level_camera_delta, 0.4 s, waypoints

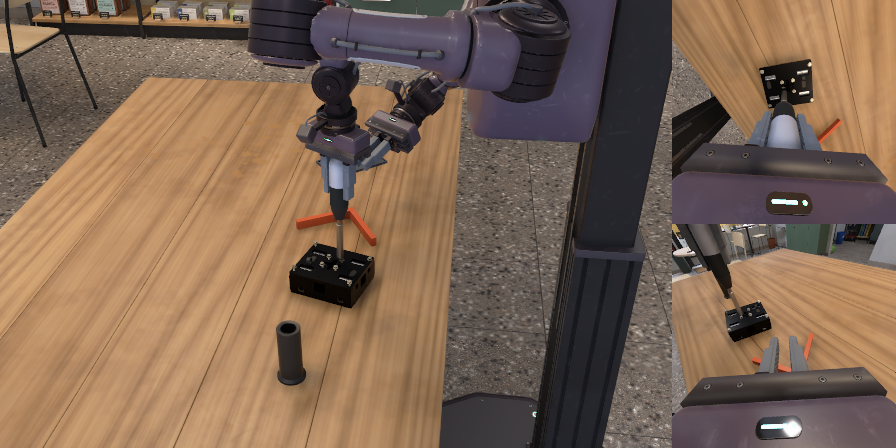R 38 753 1432, -67 42 -62, -68 0 74, 14. L -12 688 1207, 0 100 0, -77 0 64, 35. Base. Camera 896, -1 53 85, 100 3 0

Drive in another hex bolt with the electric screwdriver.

R500500500500500500500 L501508501500500500465 B500500500
